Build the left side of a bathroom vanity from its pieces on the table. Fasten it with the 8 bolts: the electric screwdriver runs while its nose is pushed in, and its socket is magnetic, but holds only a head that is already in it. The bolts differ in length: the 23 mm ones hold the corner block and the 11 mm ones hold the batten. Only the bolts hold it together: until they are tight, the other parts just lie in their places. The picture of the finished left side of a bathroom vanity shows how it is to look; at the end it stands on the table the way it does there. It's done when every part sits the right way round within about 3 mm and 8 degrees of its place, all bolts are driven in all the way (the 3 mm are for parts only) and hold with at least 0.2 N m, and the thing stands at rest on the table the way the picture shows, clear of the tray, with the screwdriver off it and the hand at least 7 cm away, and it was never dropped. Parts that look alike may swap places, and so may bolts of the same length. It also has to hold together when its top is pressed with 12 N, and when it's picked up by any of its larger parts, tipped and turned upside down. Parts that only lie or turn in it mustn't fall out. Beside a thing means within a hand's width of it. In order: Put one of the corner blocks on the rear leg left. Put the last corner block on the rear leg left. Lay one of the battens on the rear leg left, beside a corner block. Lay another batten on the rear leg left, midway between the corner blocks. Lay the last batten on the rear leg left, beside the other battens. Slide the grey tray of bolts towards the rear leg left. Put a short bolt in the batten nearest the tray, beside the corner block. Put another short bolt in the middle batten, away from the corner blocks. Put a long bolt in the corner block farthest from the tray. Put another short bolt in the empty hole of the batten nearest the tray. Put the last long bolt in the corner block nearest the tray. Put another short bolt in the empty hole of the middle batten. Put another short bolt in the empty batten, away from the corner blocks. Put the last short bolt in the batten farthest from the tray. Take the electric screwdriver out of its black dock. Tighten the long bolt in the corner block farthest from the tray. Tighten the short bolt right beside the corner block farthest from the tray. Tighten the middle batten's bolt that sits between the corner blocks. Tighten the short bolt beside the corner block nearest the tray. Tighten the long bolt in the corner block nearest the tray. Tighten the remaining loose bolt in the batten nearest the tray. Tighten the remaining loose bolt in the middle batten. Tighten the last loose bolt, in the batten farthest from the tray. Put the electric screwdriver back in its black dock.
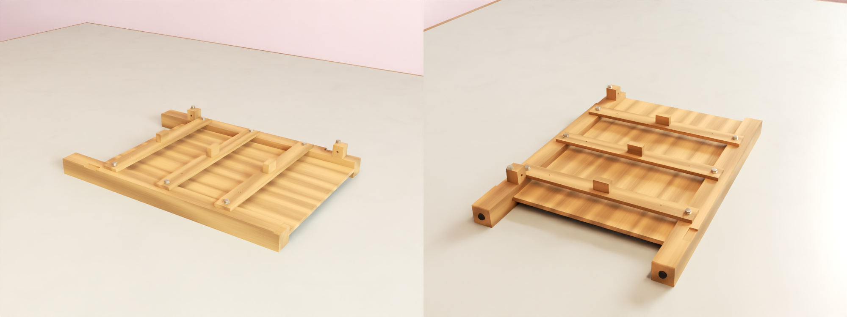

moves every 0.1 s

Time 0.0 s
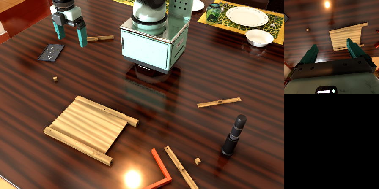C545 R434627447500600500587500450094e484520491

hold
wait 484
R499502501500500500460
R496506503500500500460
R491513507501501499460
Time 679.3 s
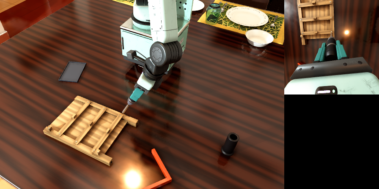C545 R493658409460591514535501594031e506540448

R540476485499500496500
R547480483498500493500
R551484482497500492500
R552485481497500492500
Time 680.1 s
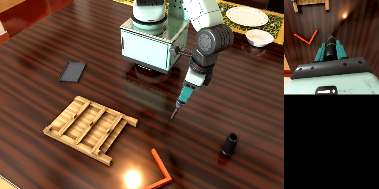C545 R532646395479598507535500594031e514540449

R552488481497500492500
R554487480497500491500
R553488481497500491500
R553489481496500492500
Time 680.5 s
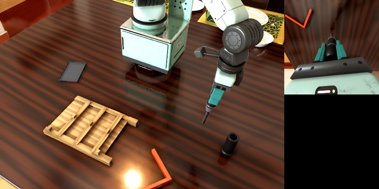C545 R554641387491600503535500594031e520545445

R552493481497500493500
R552500481498500493500
R541515485498500495500
R526534490
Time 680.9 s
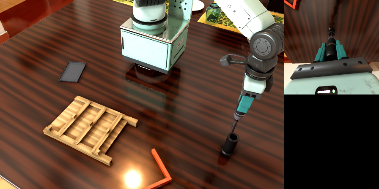C545 R576643379501600500535500594031e529554440

R511546495
R503549498
R500542500
R499530500
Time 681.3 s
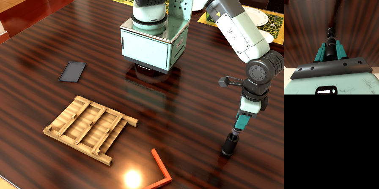C545 R578662378501600499535500594031e533564435

R499519500
R499511500
R500506500
R500504501
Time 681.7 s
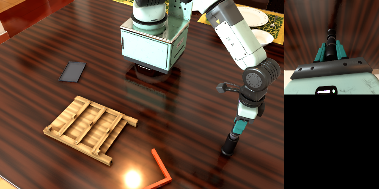C545 R578667378501600499535500594031e533567433

R500502500
hold
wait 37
R501500500
R501501501
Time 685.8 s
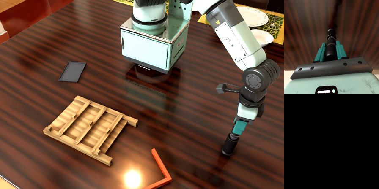C545 R578667378501600499535500594031e533567433

R500502501
hold
R500501500
hold
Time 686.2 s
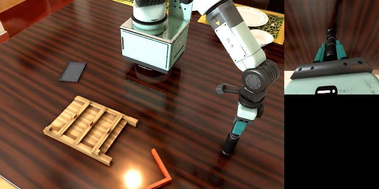C545 R578668378501600499535501594031e534567433

hold
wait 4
R500501501500500500521
hold
hold
